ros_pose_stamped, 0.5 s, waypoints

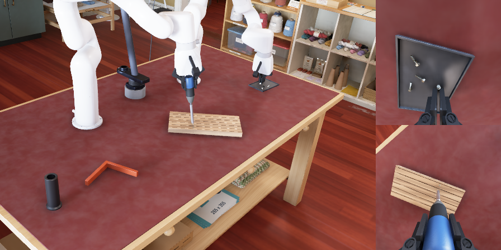R 379 -63 218, 12 9 -99, -49 -86 -14, 35. L 343 602 34, -4 22 -97, -99 -17 0, 4. Camera 1329 -1255 915, -53 68 -51, 76 65 8
right_pose: {position: {x: 0.3791, y: -0.0630, z: 0.2180}, orientation: {x: -0.963, y: 0.259, z: -0.047, w: 0.062}}
right_gripper: {position: 0.0350}
left_pose: {position: {x: 0.3431, y: 0.6016, z: 0.0335}, orientation: {x: -0.759, y: 0.641, z: 0.085, w: 0.073}}
left_gripper: {position: 0.0040}

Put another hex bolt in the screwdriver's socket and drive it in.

right_pose: {position: {x: 0.4041, y: -0.0426, z: 0.2191}, orientation: {x: -0.966, y: 0.259, z: -0.003, w: -0.004}}
right_gripper: {position: 0.0008}
left_pose: {position: {x: 0.3426, y: 0.6067, z: 0.0423}, orientation: {x: -0.764, y: 0.644, z: 0.026, w: 0.023}}
left_gripper: {position: 0.0100}
